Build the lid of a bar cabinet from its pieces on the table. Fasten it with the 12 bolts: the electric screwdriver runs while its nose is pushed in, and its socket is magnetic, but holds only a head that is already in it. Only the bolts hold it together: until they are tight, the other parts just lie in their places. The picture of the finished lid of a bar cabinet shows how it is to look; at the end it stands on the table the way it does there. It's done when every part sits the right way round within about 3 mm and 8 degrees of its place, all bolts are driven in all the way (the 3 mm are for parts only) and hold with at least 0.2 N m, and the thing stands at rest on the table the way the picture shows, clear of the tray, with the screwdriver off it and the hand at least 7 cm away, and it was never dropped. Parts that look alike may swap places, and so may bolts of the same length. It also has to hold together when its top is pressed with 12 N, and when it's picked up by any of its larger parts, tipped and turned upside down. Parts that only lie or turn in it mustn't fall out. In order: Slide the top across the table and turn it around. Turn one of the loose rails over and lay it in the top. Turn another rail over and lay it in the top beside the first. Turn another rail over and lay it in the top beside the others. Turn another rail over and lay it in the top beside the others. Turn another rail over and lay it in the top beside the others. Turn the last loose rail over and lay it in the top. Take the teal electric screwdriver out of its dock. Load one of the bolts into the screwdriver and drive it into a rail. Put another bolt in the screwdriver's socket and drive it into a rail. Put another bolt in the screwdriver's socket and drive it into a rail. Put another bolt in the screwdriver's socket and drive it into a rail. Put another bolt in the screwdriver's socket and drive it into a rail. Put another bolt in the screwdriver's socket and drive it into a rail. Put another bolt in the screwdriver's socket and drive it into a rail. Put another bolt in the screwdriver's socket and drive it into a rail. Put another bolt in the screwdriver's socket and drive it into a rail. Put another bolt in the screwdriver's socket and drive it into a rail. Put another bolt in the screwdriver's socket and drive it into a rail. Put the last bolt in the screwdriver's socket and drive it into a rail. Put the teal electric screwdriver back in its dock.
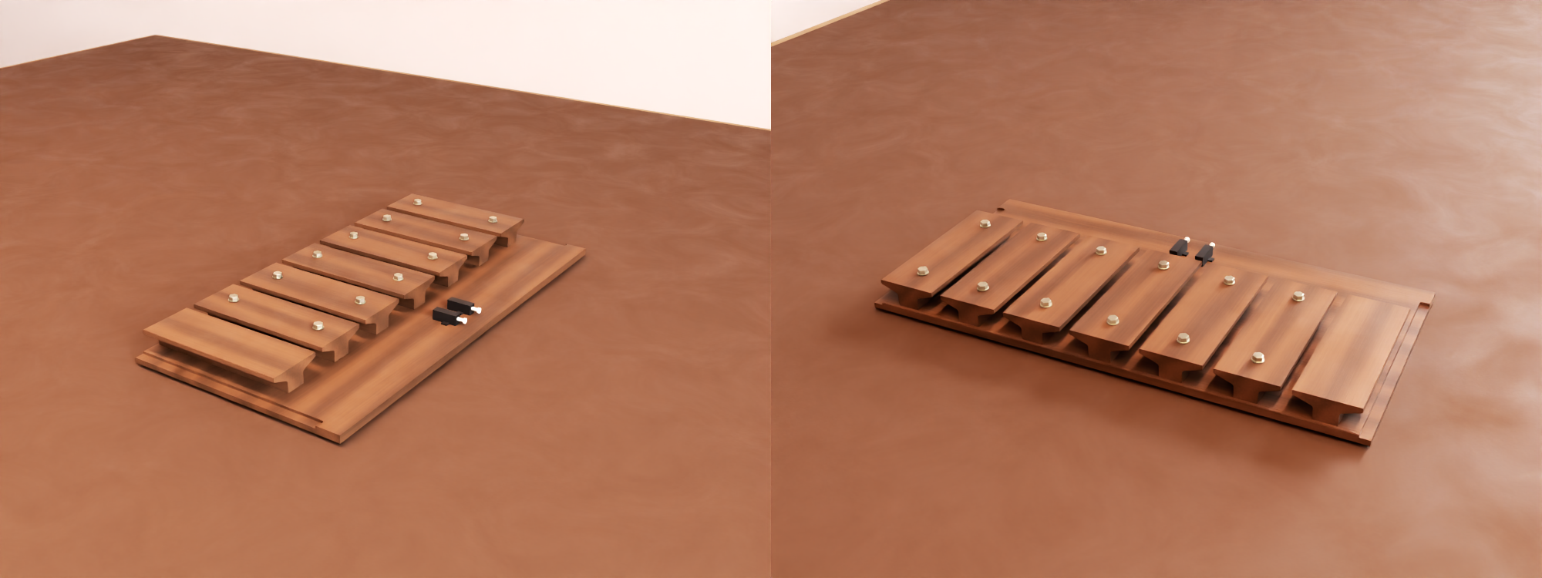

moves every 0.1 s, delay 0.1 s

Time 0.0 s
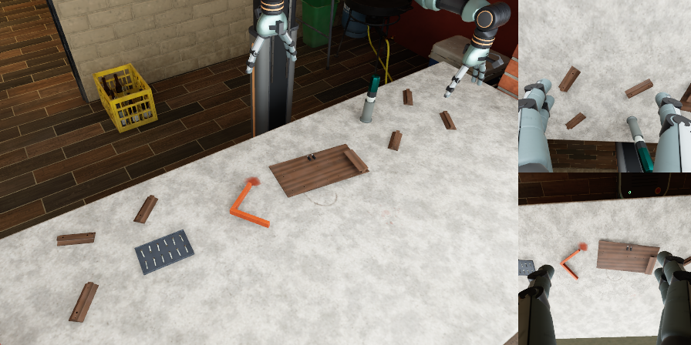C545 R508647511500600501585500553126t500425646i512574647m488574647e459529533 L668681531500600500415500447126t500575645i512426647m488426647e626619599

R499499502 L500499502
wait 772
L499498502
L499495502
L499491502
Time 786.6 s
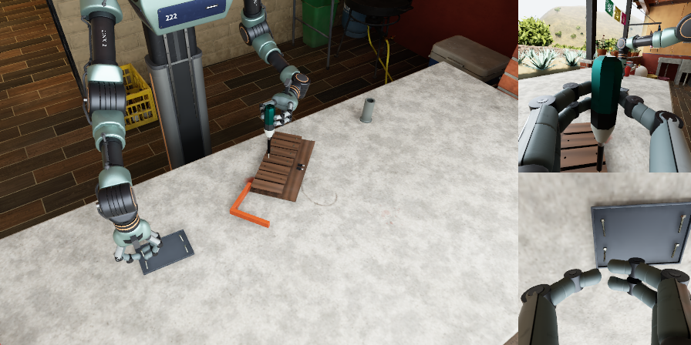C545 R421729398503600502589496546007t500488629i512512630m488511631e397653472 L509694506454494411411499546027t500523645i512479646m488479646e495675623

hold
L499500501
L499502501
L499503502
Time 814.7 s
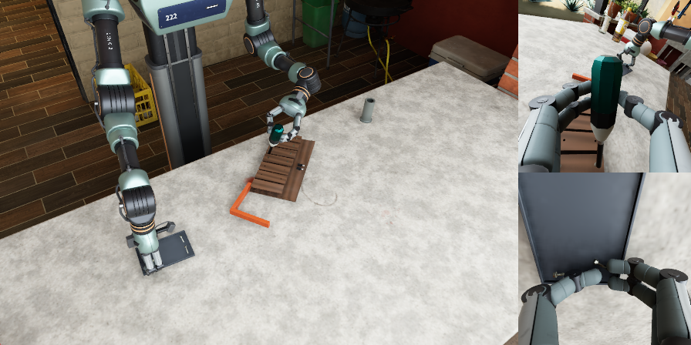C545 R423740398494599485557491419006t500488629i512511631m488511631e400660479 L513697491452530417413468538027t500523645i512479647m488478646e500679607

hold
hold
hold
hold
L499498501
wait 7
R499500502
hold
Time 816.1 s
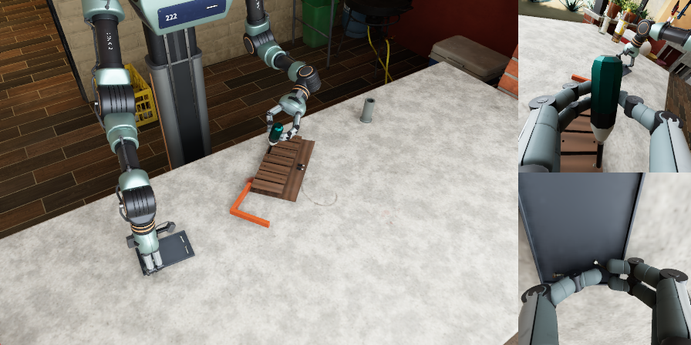C545 R423740398495599485557491419006t500488629i512511631m488511631e400660479 L513697491452530417413468538027t500523645i512479647m488478646e499678607

R499500502
R499500502
hold
R499501501
hold
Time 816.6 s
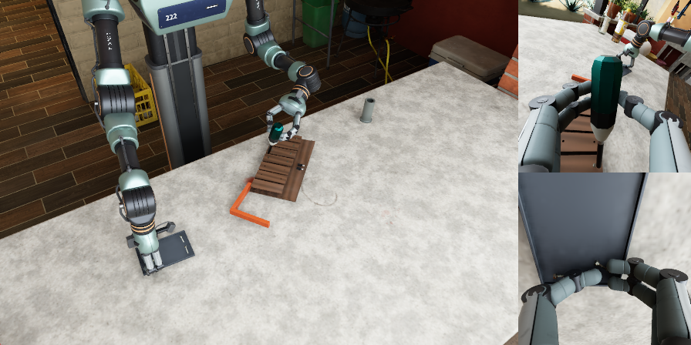C545 R423741399495599485557491419006t500488629i512511631m488511631e400660479 L513697491452530417413468538027t500523645i512479647m488478646e499678607

Rt500505500i500496500m500495500
hold
R499500502i500496501m500495500
Ri500499501m500499500
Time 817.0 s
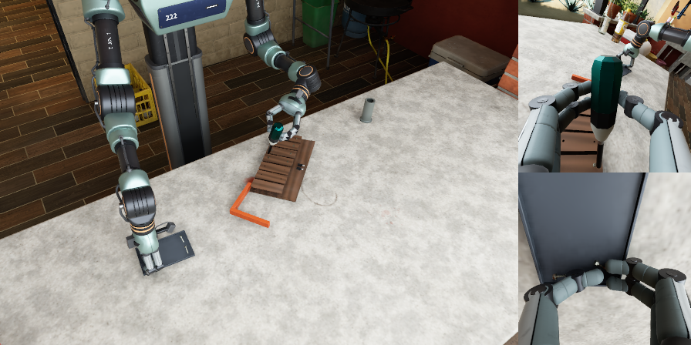C545 R423741398495599485557491419000t500491629i512508630m488508631e400659479 L513697491452530417413468538027t500523645i512479647m488478646e499678607

Rt500501499i500499500m500498499
Rt500503498i500498499m500497498 Lm500522491
Rt500504497i500497498m500496497
R500499501i500497499
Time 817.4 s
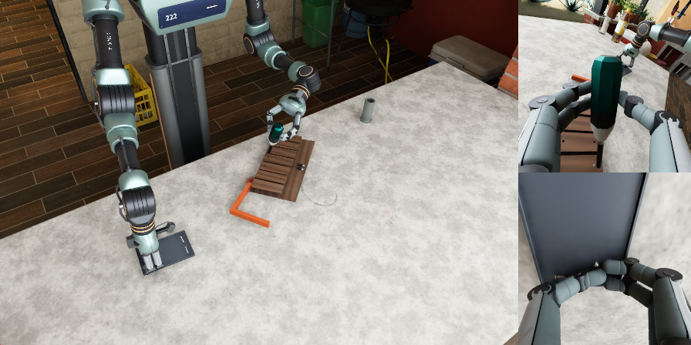C545 R423741399495599485557491419000t500494628i512505629m488505630e400660479 L513697491452530417413468538027t500523645i512479647m488478646e499678607

Rt500501499i500499500m500498499
Rt500501500m500499500
hold
hold
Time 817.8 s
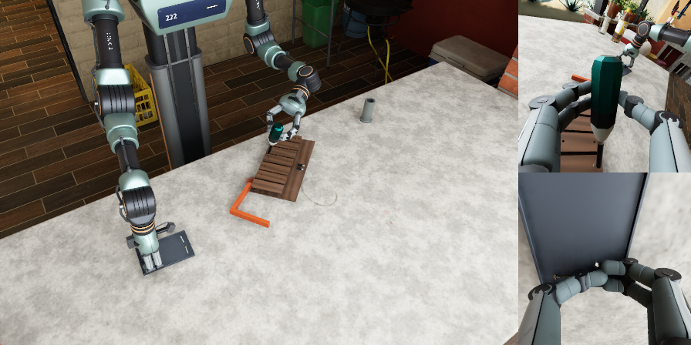C545 R423741399494599485557491419000t500494628i512505629m488504629e400660479 L513697491452530417413468538027t500523645i512479647m488478646e499678607

hold
hold
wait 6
R499498501 L500498501
R499494501 L500497501
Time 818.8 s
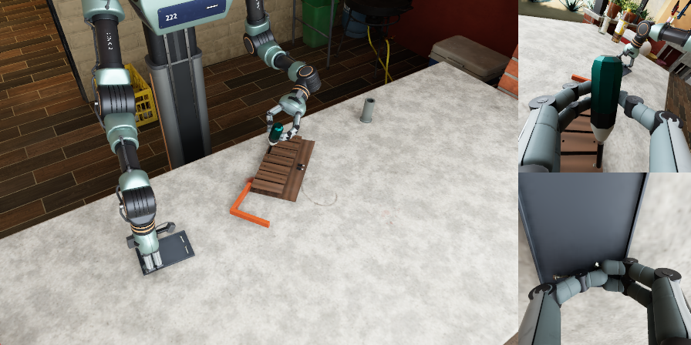C545 R423741399495599485557491419000t500494628i512505629m488504630e400660479 L513697491452530417413468538027t500523645i512479647m488478646e499678607

R500489502 L500495501
R505481507500502497500 L500493501499500500500
R511475513501505494500 L500491500
R520475523503510489500 L500489498498501501500
